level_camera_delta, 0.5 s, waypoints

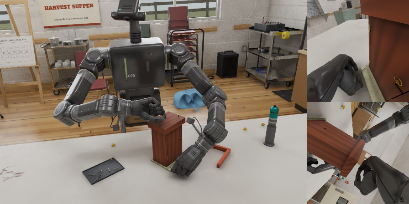R 20 430 819, 78 19 -60, 60 2 80, 0, tips 18 42 106, 19 52 107, 7 45 63, -10 43 56, -22 42 51. L 64 647 790, -36 89 28, 66 3 75, 5, tips 18 -32 107, 18 -61 108, 7 -44 74, -10 -40 66, -22 -39 59. Base. Camera 654, -2 40 92, 100 5 0

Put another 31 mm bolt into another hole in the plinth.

R500500500t500505497i501497498m500500500r500500500l501499501 L494509505500500500499t500500500i499500500m500500500r500500500l500500500 B500500500
